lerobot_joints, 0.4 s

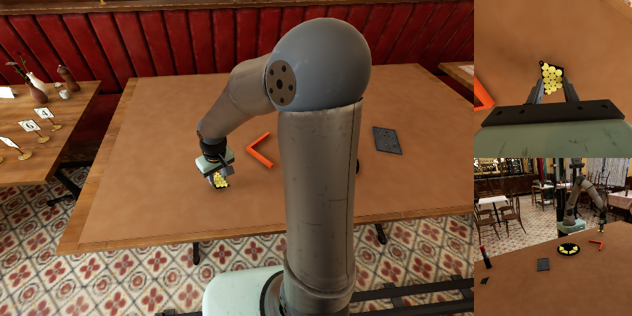R joints -10 21 15 123 -9 37 2, 423 159 52, 1 0 -100, -48 88 0, 37. Torso joints 405. Base. Camera 9 141 651, 63 -7 -77, -12 -99 0
{"j1.pos": -9.5, "j2.pos": 20.7, "j3.pos": 15.0, "j4.pos": 122.7, "j5.pos": -9.0, "j6.pos": 37.3, "j7.pos": 1.8, "grip.pos": 34, "t1.pos": 404.7, "forward.pos": 0.0, "left.pos": 0.0, "turn_left.pos": 0.0}

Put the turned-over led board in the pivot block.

{"j1.pos": -3.7, "j2.pos": 15.1, "j3.pos": 8.2, "j4.pos": 124.7, "j5.pos": -3.6, "j6.pos": 40.2, "j7.pos": 11.6, "grip.pos": 31, "t1.pos": 404.6, "forward.pos": 0.0, "left.pos": -0.3, "turn_left.pos": 0.0}
